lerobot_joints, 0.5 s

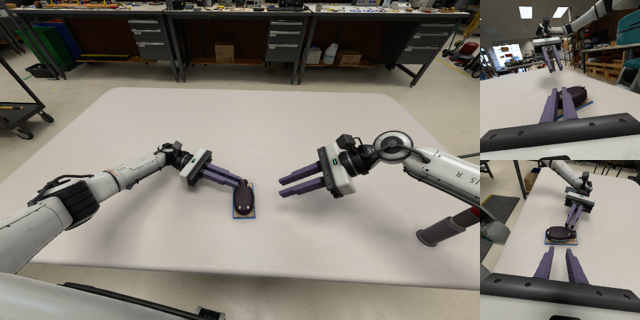R joints 69 45 -82 94 -65 55 -61, 464 -48 98, -6 73 -68, 100 9 0, 31. L joints 46 32 -61 47 -34 87 -112, 481 99 60, -18 -98 -10, -98 18 0, 11. Torso joints 324. Base. Head 12 47. Camera 148 16 533, 67 14 -73, 20 -98 0
{"right_j1.pos": 69.1, "right_j2.pos": 45.0, "right_j3.pos": -81.6, "right_j4.pos": 93.9, "right_j5.pos": -64.8, "right_j6.pos": 55.3, "right_j7.pos": -61.3, "right_grip.pos": 24, "left_j1.pos": 46.5, "left_j2.pos": 31.8, "left_j3.pos": -61.4, "left_j4.pos": 47.0, "left_j5.pos": -33.6, "left_j6.pos": 86.6, "left_j7.pos": -112.3, "left_grip.pos": 9, "t1.pos": 324.4, "forward.pos": 0.0, "left.pos": 0.0, "turn_left.pos": 0.0, "pan.pos": 11.8, "tilt.pos": 47.2}

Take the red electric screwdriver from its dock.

{"right_j1.pos": 75.7, "right_j2.pos": 53.9, "right_j3.pos": -81.8, "right_j4.pos": 98.2, "right_j5.pos": -66.7, "right_j6.pos": 65.1, "right_j7.pos": -56.0, "right_grip.pos": 44, "left_j1.pos": 46.7, "left_j2.pos": 42.3, "left_j3.pos": -64.3, "left_j4.pos": 68.5, "left_j5.pos": -34.7, "left_j6.pos": 72.8, "left_j7.pos": -103.4, "left_grip.pos": 0, "t1.pos": 325.3, "forward.pos": 0.0, "left.pos": 0.0, "turn_left.pos": 0.0, "pan.pos": 11.8, "tilt.pos": 47.2}
